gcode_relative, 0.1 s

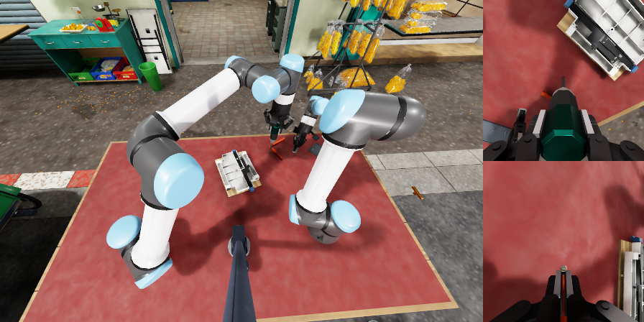R 486 -366 100, -55 34 -76, -34 74 58, 2. L 445 -199 317, -4 2 -100, 50 87 0, 33. Camera -89 -5 852, 56 -4 -83, -6 -100 0

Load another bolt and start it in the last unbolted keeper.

T1 G91 G1 X0.3 Y8.8 Z0.4 A-1.7 B2.2 C-2.6 S0.0
T2 G91 G1 X0.0 Y0.0 Z0.0 A0.0 B0.0 C0.0 S0.3
